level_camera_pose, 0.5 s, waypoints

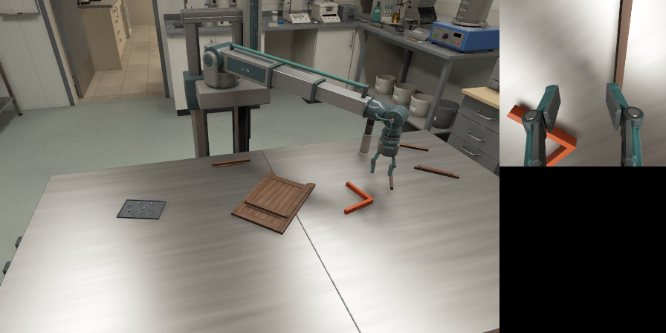R 517 711 1064, 0 100 1, 95 0 -31, 51. Base. Camera 773, 0 55 84, 100 0 0
R629678516500600501595500469051 B500500500

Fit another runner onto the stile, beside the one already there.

R639684517500600501595500469029
